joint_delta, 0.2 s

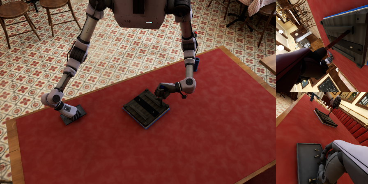R joints 20 25 56 59 -89 -108, 425 -396 4, 0 -1 -100, 1 100 -1, 5, tips 15 32 108, 22 61 110, 5 43 74, -11 40 66, -27 38 60. L joints -18 18 92 -83 74 -17, 353 126 169, 76 -63 -15, 65 73 19, 0, tips 35 -63 104, 21 -38 67, 5 -37 68, -11 -33 64, -26 -30 60. Torso joints 546. Base. Camera 1161 96 1205, -63 -6 -77, -9 100 0

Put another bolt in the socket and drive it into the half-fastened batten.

R502498492499503495500t500500500i500500500m500500500r500500500l500500500 L498499493503501484500t500498498i500494489m501493487r500492489l498490489 B500500500
